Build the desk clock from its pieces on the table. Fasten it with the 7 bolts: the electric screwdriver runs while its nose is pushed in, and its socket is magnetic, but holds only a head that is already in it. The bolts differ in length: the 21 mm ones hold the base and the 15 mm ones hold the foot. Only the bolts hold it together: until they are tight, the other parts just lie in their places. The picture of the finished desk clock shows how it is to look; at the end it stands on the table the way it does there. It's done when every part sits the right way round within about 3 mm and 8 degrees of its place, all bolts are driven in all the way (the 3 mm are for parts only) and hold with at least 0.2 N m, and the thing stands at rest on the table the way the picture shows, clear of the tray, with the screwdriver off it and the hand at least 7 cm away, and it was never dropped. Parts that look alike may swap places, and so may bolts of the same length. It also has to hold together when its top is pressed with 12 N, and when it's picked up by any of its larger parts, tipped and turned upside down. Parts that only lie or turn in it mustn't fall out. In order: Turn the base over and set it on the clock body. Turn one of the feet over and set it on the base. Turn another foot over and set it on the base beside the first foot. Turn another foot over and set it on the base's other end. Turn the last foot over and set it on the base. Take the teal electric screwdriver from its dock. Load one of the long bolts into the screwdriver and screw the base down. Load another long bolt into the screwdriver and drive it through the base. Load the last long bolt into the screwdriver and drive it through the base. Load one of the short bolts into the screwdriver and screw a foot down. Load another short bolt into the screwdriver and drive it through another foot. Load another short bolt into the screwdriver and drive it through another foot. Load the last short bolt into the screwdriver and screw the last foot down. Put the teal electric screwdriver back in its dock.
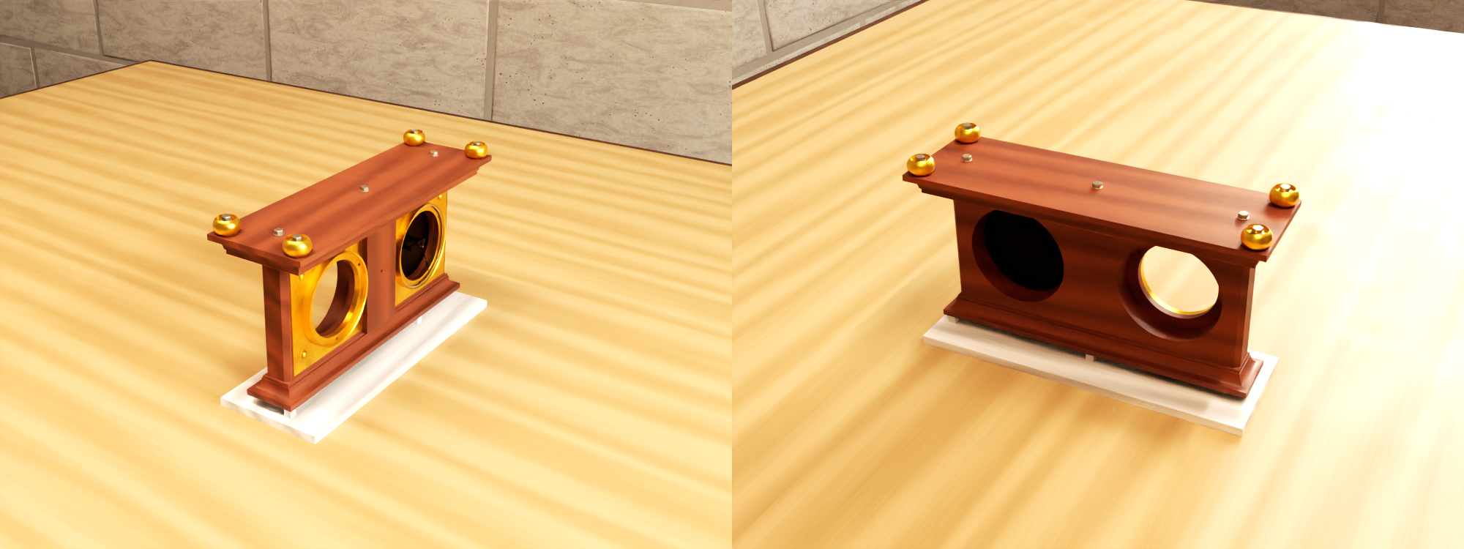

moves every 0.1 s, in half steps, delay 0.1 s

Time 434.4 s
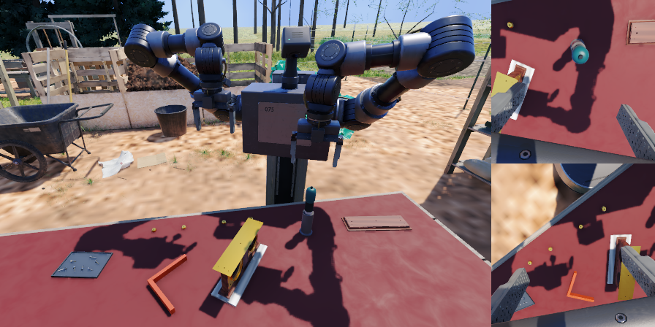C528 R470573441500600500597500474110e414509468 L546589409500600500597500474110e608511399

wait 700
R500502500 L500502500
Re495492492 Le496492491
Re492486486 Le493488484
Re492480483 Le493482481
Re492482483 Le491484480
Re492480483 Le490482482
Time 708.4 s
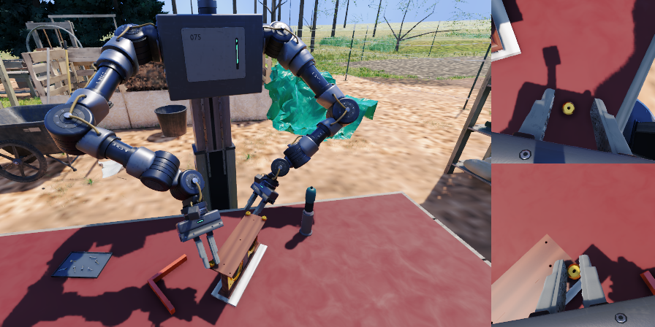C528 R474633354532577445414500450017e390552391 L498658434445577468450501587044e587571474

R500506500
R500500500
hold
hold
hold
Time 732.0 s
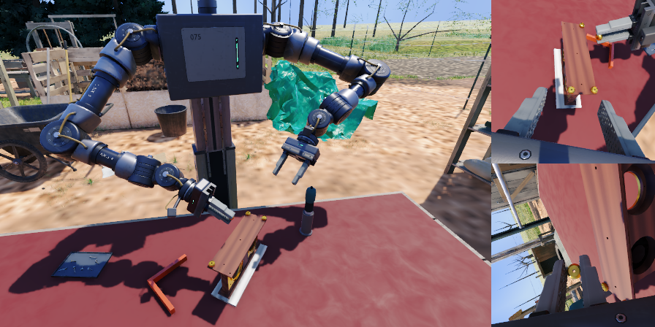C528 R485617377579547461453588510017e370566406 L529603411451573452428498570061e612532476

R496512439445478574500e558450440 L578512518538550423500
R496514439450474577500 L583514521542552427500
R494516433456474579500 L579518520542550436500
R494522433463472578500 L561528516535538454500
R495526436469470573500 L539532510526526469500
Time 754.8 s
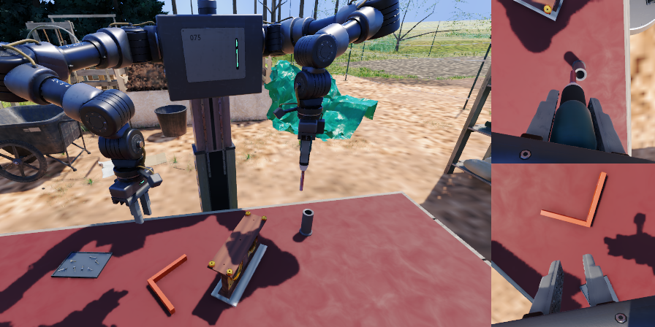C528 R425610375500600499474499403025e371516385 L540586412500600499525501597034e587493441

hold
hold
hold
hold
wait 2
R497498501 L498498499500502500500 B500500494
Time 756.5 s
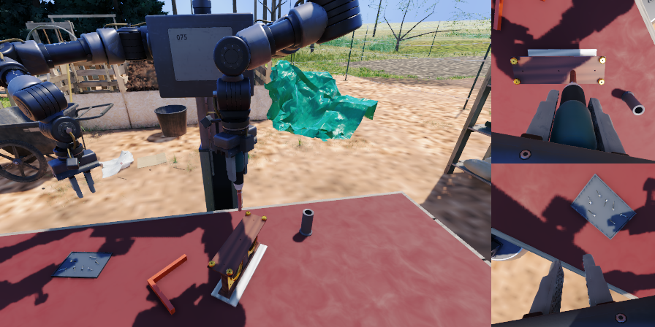C528 R369610405500600499435500424025e323516434 L489586388500600499565501576034e544493399

R559500454500486500500 L564500514502486501500
R559498457500486500500 L566500515500486500500
R544498471500488500500 L550498514500488500500
R523498486 L526498511
R505500496 L506496506
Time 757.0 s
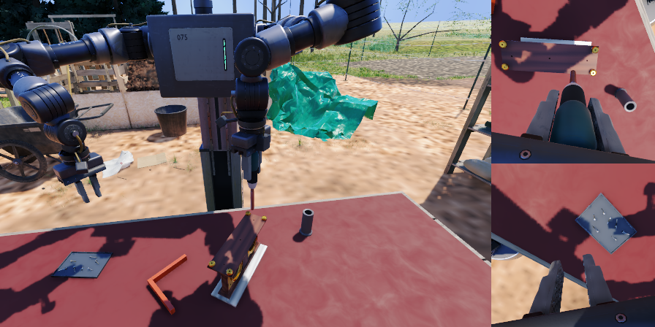C528 R380609397500600500442500419025e332517425 L501586390499600499558501582034e555493401

R498502499
R498502499500500500500
R503500499
hold
L503498502
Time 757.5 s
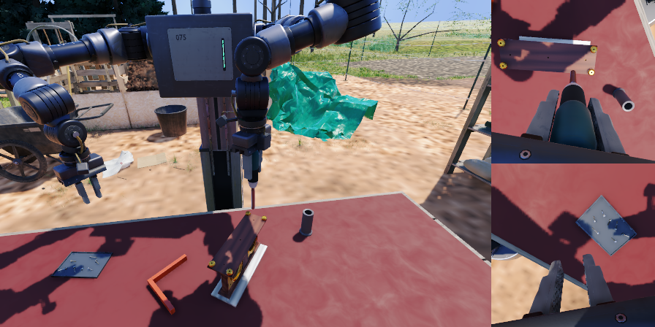C528 R380610396500600500442500418025e332517425 L501586390500600499558501581034e556493401

L499498502
hold
hold
hold
hold
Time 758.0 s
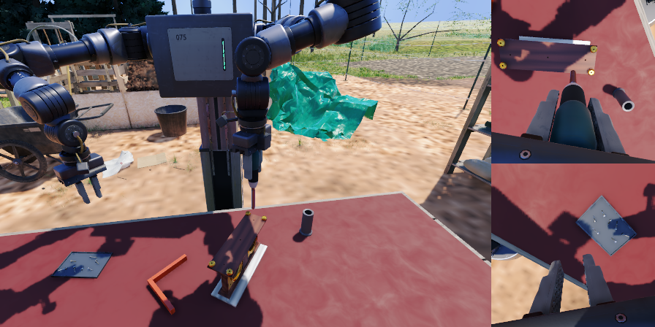C528 R380610396500600500442500418025e332517425 L501586390500600499558501582034e556493401

hold
hold
hold
hold
hold
hold
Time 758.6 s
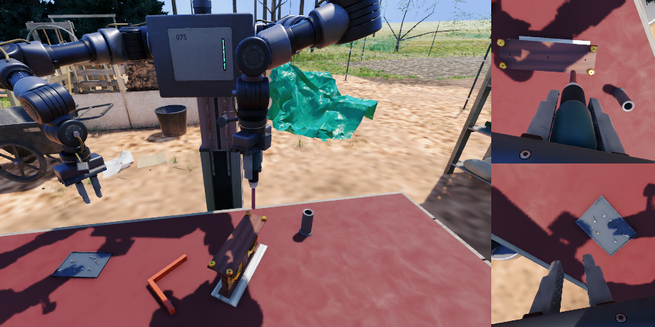C528 R380610396500600500442500418025e332517425 L501586390500600499558501582034e556493401

hold
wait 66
R500502500500502500491
R495514497500514500500
R489530495500532500500
R484546492500558500500 L500498500
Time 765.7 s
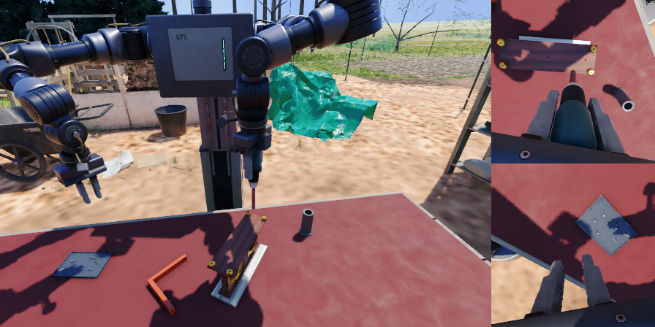C528 R379611396500600500437500422016e332519425 L501586390500600499558501582034e556493401

R480554490500578500500
R480558490500592500500
R482556491500596500500
R485552493499598502500
R488548493499600502500
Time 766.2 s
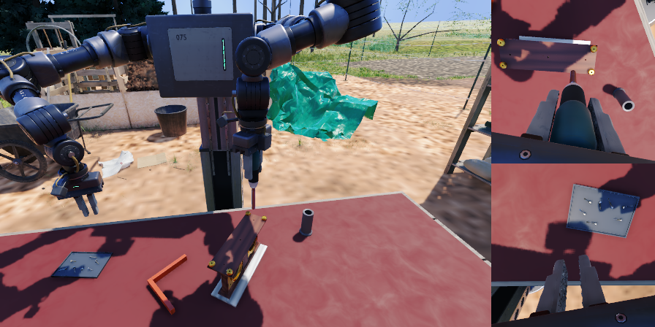C528 R375625394500600501402500480016e333529427 L501586390500600499558501582034e556493401

R487546494497598501500
R484546492498598499500e503534511
R484546492500598500500
R486546492500598500500
R485546493500598500500
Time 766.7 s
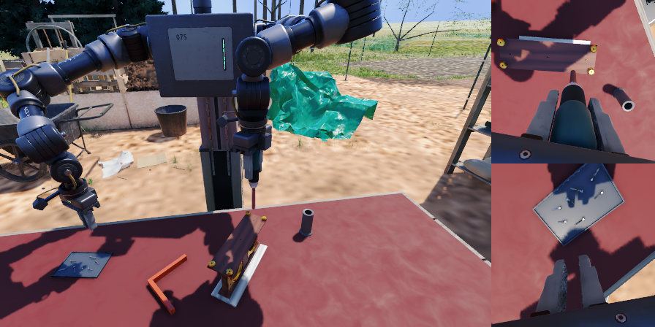C528 R372636392500600500420500559016e334539429 L501586390500600499558501582034e556493401

R484548495499596502500
R481554493499596502500
R482558491500592500500
R484556492498576499500
R490548494497554501500
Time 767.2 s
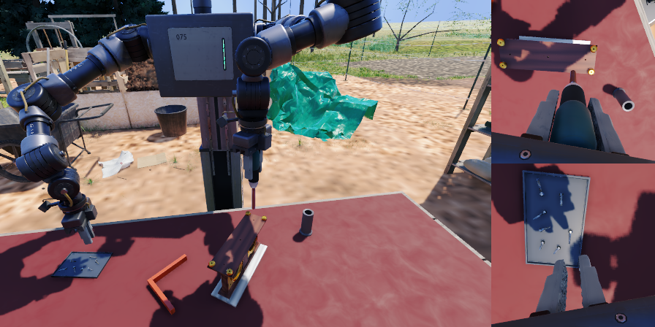C528 R367649390500600501487499599016e338549432 L501586390500600499558501582034e556493401

R497530498499528502500
R498516499
R500504500500502500500
hold
hold
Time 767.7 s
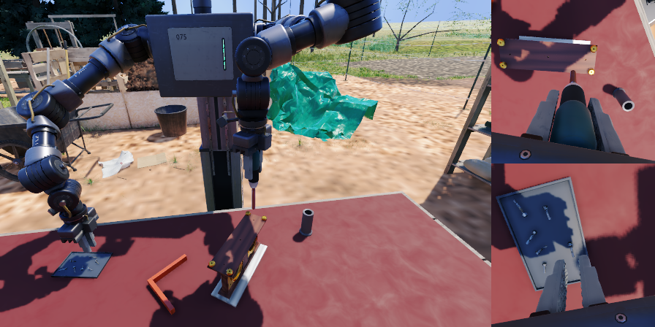C528 R366655389499600500505500600016e340552432 L501586390500600499558501582034e556493401

hold
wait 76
R500500500500500500494
R500502500
R502504501
R502508501
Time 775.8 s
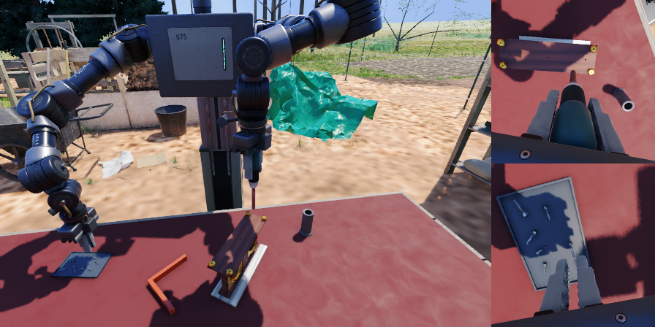C528 R366655389499600500505500600009e340553432 L501586390500600499558501582034e556493401

R500510500
R500512500
R500512500
R500512500
R498510499
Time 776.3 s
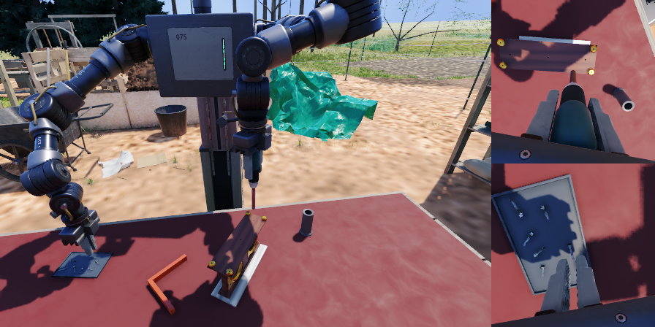C528 R366658389499600501505500600009e341554432 L501586390500600499558501582034e556493401

R501510498498500499500
R501512498
R500514500
R500514500
R500512500
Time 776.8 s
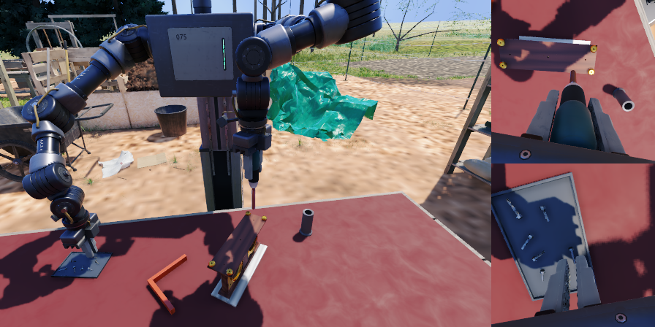C528 R366661389500600500505500600009e343556432 L501586390500600499558501582034e556493401

R502510501
R501508503
R501508503
R499510502
R500510500
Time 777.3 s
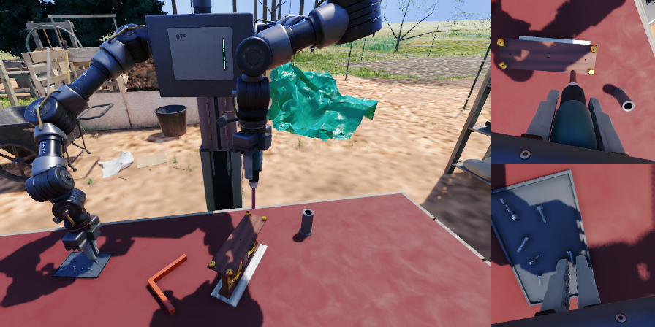C528 R367664389500600500505500600009e344557432 L501586390500600499558501582034e556493401

R500508500
R500506500
R500506500
R500506500
R500506500
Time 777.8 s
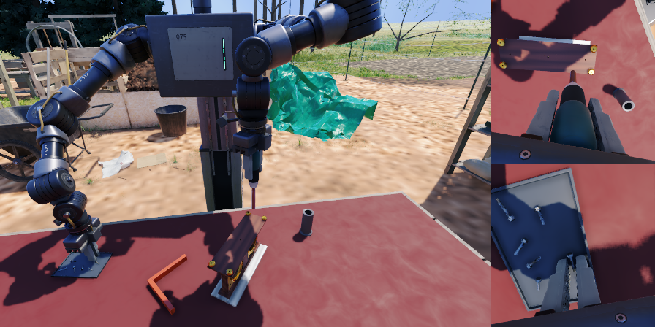C528 R367665389500600500505500600009e345558432 L501586390500600499558501582034e556493401

R500500500
hold
hold
hold
hold
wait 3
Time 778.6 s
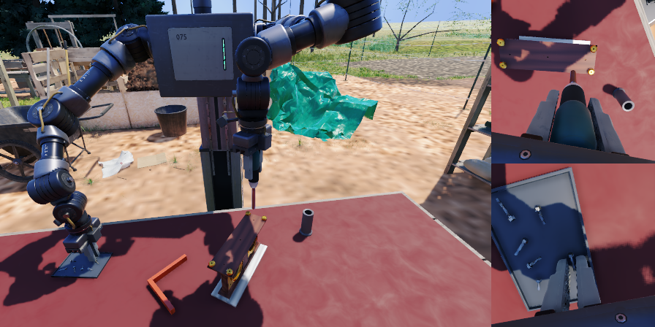C528 R367665389500600500505500600009e345558432 L501586390500600499558501582034e556493401

R501500503500500500491
hold
hold
hold
hold
hold
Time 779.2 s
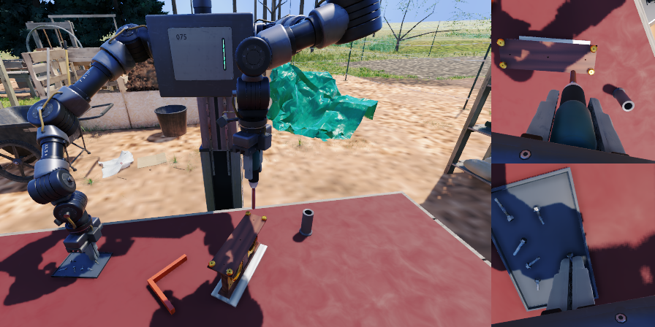C528 R367665389500600500505500600002e345558432 L501586390500600499558501582034e556493401

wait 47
R500498500 L490498496
R498494499 L477496488
R498490499 L454496476
R498484499 L431498463
R500482500 L415500455
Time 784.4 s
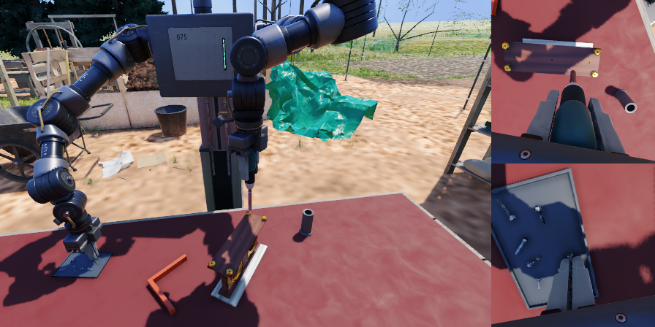C528 R367664389500600500505500600002e344557432 L495586387500600500558500582034e548494399

R500478500 L407500452
R506474501498496499500 L407504452
R517470499495490497500 L407512452
R542466497486478492500 L423522462
R570460496477464488500 L446528474
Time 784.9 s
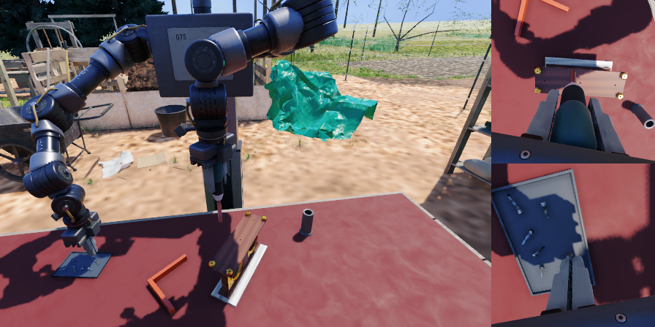C528 R369658389501600497500503600002e340554434 L473588375500600500558500582034e524497395

R596460496468448487500 L471526487
R608464496458438488500 L489518495
R614470495450432490500
R615470493443428493500 L503502499
R613472492437428499500e494520525
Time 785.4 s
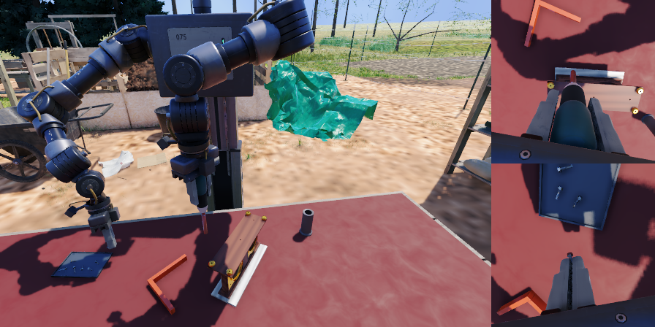C528 R393650387518594470457534583002e334555440 L467593373500600499558501582034e519500395

R611472491432430503500
R608472492428434510500
R604470491425438515500
R604468491422442520500
R603464493420448523500
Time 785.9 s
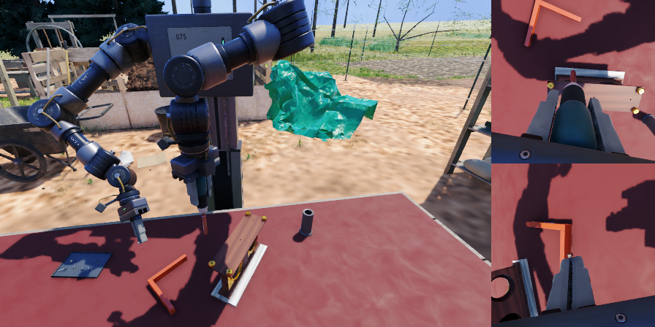C528 R419643385538570439422559519002e339564444 L467593372500600499558501582034e519500395

R607464493418456527500
R608464492417462529500e595570498
R613466492417470531500
R612464489422476532500
R609468483431484528500
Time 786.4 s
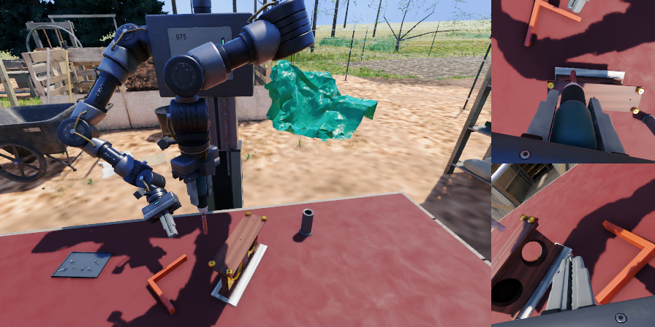C528 R445634383551532420414530458002e361580444 L467593372500600499558501582034e519500395

R600474467441490523500
R582484459459494517500
R553492455e570506482
R529498464
R513500480500500500500
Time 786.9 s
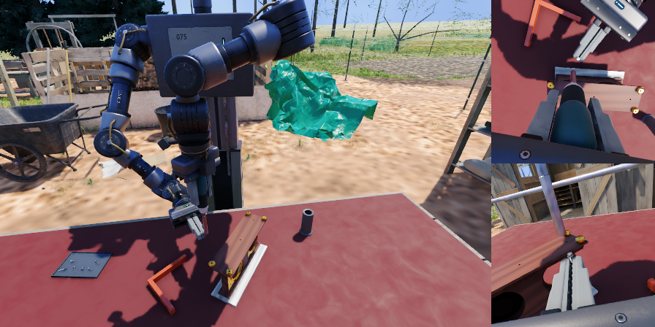C528 R465630375553510416416500447002e381584441 L468593373500600499558501582034e519500395

R504500493 L499496502
hold
hold
R500500500
hold
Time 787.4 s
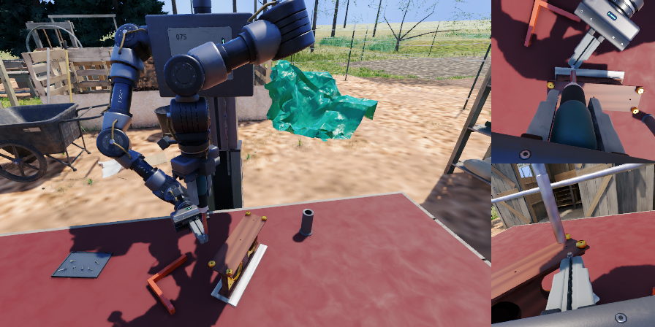C528 R466630373553511416416500447002e382584441 L467593373500600499558501581034e519500395

hold
hold
hold
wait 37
L499500502
L493504503
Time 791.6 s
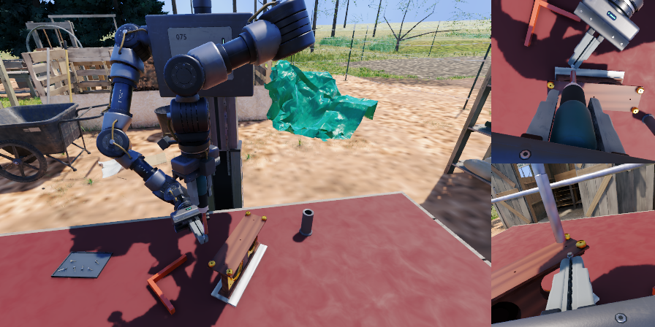C528 R466630373553511416416500447002e382584441 L467593373500600499558501582034e519500395

L491508504
L488512504
L488514504
L493512503
L497508501
